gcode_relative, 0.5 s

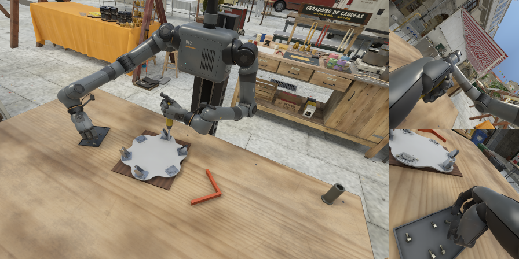R 616 -298 22, -12 10 -99, 50 87 2, 3, tips 17 33 107, 25 60 109, 6 44 75, -13 40 66. L 388 -34 229, -49 -86 13, -87 47 -16, 0, tips 70 -93 79, 24 -39 72, 6 -38 71, -13 -34 66. Camera 1036 405 690, -72 -30 -63, -46 88 11

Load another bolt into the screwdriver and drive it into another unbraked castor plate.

T1 G91 G1 X-3.1 Y0.1 Z-10.6 A0.0 B-0.1 C0.6 S2.8
